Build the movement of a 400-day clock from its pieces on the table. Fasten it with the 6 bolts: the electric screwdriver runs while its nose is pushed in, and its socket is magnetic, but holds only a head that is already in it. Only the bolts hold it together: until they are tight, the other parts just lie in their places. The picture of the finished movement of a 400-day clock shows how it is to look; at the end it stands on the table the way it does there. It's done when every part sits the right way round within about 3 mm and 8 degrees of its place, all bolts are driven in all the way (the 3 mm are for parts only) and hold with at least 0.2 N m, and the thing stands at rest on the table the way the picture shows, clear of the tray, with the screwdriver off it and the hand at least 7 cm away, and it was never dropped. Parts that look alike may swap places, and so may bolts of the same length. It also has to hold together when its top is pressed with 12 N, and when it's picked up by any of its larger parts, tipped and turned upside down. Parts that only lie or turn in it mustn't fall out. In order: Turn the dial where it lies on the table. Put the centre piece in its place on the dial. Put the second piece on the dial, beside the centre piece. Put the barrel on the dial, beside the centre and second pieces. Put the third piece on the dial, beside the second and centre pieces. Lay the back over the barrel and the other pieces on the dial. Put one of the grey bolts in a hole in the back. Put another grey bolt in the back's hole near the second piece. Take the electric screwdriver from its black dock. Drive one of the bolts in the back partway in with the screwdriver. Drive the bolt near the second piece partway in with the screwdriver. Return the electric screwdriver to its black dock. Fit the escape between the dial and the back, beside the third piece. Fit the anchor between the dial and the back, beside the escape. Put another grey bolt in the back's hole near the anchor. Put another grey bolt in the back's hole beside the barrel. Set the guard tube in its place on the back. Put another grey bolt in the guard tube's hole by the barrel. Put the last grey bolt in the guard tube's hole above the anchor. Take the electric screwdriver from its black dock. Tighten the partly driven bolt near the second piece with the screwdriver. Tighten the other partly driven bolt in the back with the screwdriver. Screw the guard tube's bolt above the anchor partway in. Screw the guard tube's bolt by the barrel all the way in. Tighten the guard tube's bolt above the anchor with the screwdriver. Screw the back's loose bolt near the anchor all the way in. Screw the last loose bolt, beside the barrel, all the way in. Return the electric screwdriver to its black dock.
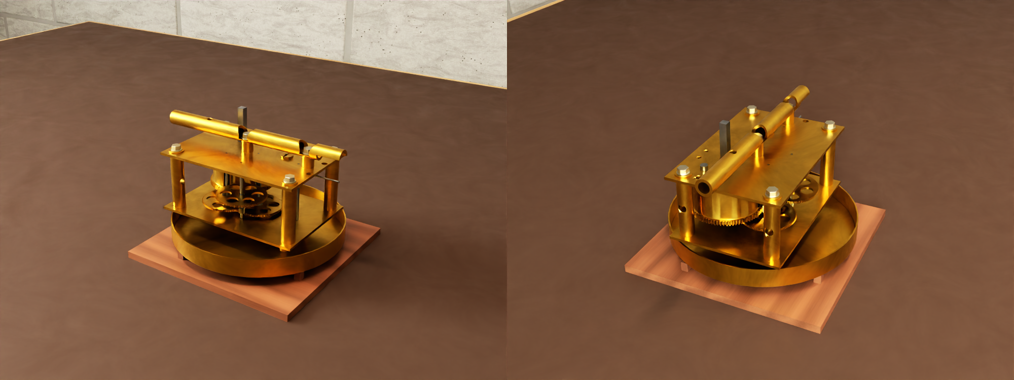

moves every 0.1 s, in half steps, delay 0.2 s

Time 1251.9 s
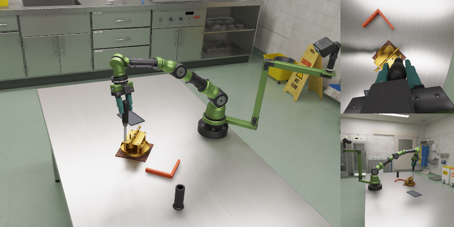C529 R462704611519596478425500434038e519668656

hold
hold
hold
hold
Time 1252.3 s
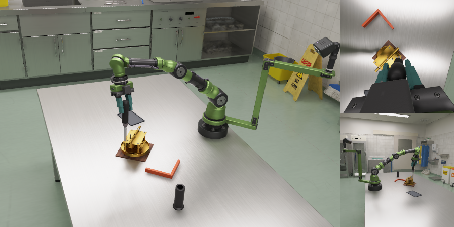C529 R462704611519596478425500434038e519668656

hold
hold
hold
hold
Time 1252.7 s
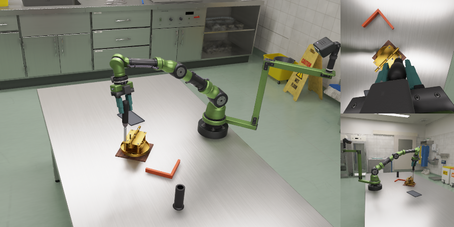C529 R462704611519596478425500434038e519668656

hold
hold
hold
hold
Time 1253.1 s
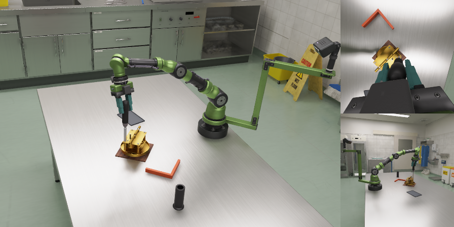C529 R462704611519596478425500434038e519668656

hold
hold
hold
hold
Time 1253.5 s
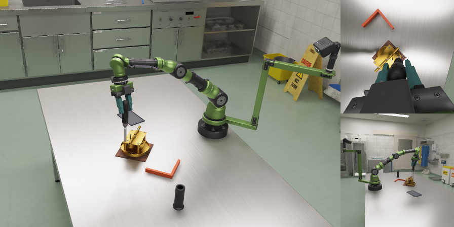C529 R462704611519596478425500434038e519668656

hold
hold
R497506500
hold
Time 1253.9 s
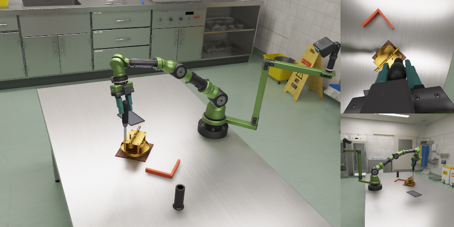C529 R462704611519596479426500433038e519668656

hold
hold
hold
hold
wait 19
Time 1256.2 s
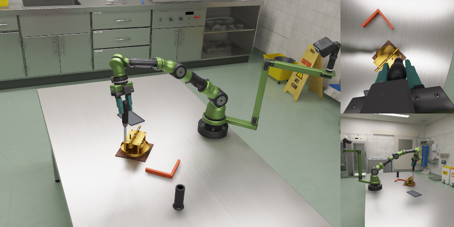C529 R462704611519596478425500434038e519668656

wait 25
R500504500
R500494500
R500482500
R499474501
R499466504503500500500
R503470500500502500500e477548480
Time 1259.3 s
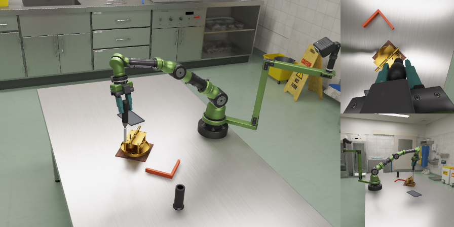C529 R462703611519596478425500434038e519669656

R514480492500504500500e510482501
R524486490501506501500
R530486487501508501500
R528488489501508501500
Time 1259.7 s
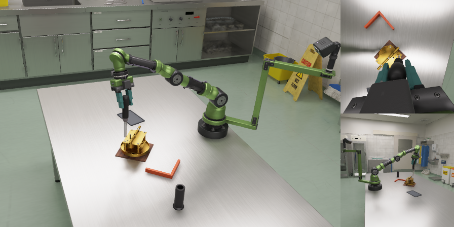C529 R463698611518596479424501435038e517673653

R545492475503514503500
R567498456504524504500
R575498442504530504500
R569494437504534504500
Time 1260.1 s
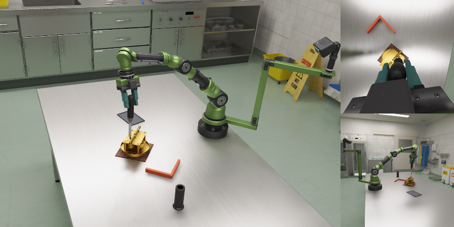C529 R470696608515597480419500441038e527660657

R568494429501534504500
R568494427499534504500
R567494425499534504500
R564494422497534503500
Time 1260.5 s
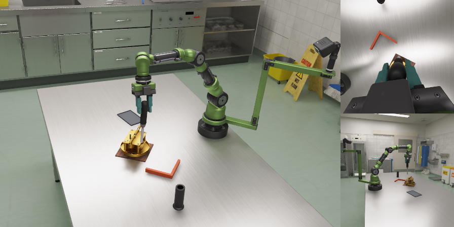C529 R486695594506598479407498462038e541650655

R561494420494534503500
R557494418493532501500
R555494417492530500500
R557494415492530500500
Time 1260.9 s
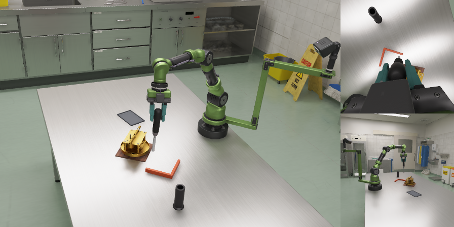C529 R500694577498597476401495487038e549648651

R557496415489530500500
R554500415489528500500
R551502415489524497500
R550500417489522497500
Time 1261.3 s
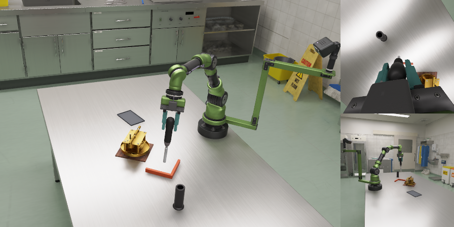C529 R513694558492595471401494510038e554650643

R544498420489522497500
R537500421492518497500
R524510442494510497500
R507520470500504497500
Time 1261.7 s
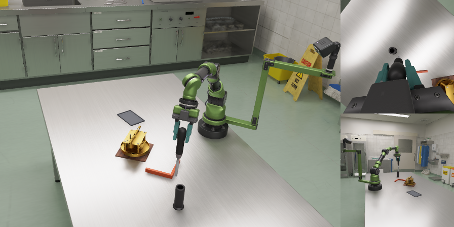C529 R523694540488593466404498528038e557657631

R497514489
hold
R500498500
hold
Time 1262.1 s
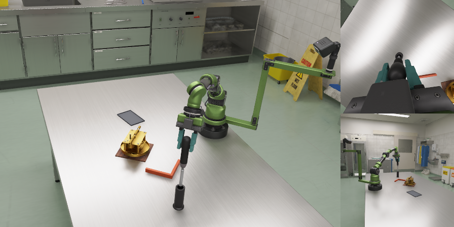C529 R526697531488593465405500532038e557667622

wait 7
R500502500
R501508499501500499500
R500514497
R500516497503500500500
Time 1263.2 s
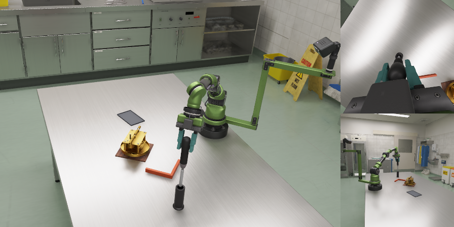C529 R526698531488593465405500532038e557666622

R500518497503500500500
R500524494504500499500
R497530494
R496534493504500499500
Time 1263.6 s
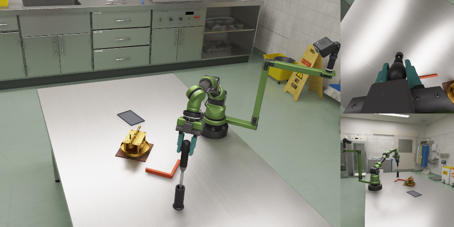C529 R526701531488594467405500532038e557668621

R496534493504500499500
R499540493504500499500
R500538494504500499500
R500538497504500499500
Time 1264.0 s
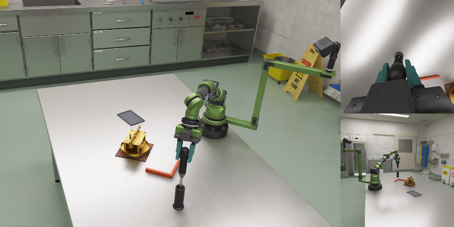C529 R526709529490595470405500532038e556673618

R499530499
R499522499501500499500
R500514500
R500512500
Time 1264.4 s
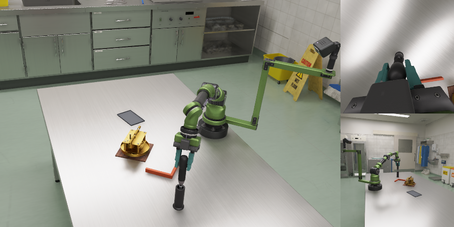C529 R526717528490596473405500532038e555675617

R500510500
R500512500
R500514500
R499514501
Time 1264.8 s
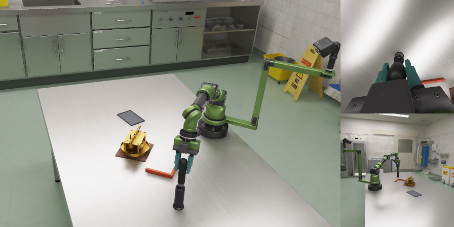C529 R525721528491596473405500532038e555675617

R499510501
hold
hold
hold
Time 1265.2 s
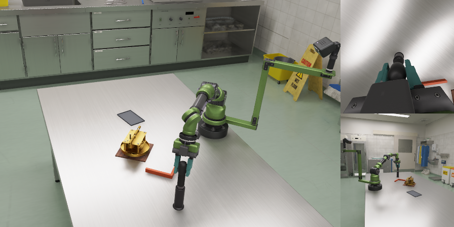C529 R525724528491596473405500532038e555674617

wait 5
R500500500500500500515
R500500500500500500512
hold
hold
hold
hold
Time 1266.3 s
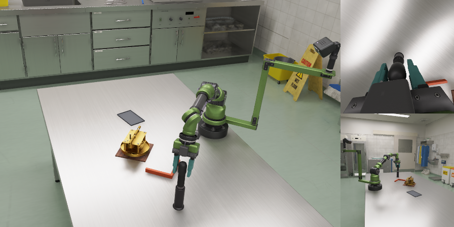C529 R525724528491596473405500532051e555674617

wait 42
R501496501
R501488501
R503476506
R504466510
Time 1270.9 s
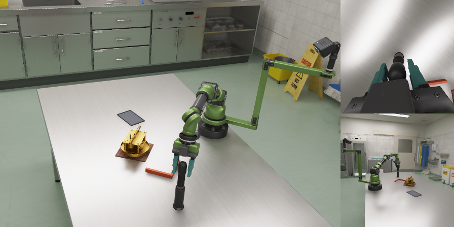C529 R525724528491596473405500532050e555674617

R504456513
R503450517
R501452516
R503464511
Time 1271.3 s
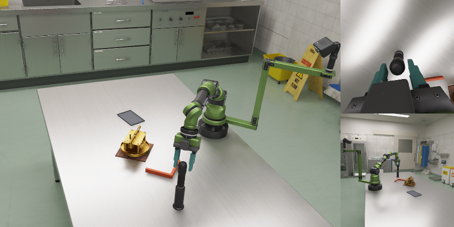C529 R526717530491596473405500532050e556671619

R503478506
hold
hold
R500500500
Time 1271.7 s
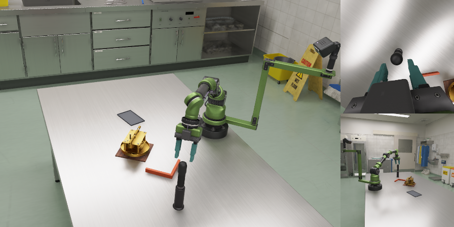C529 R526708533491596473405500532050e556669620

hold
hold
hold
hold
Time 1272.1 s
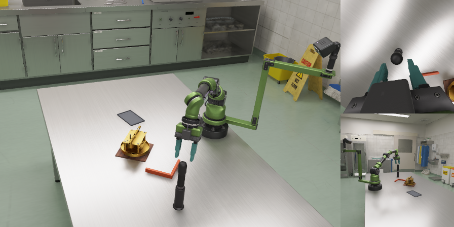C529 R527708533491596473405500532050e556669620

hold
hold
hold
hold
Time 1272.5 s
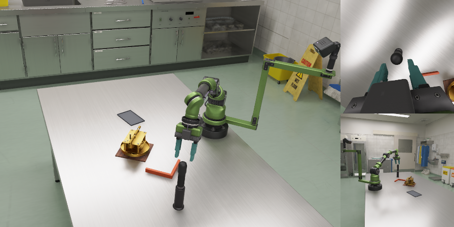C529 R526708533491596473405500532050e556669620

done
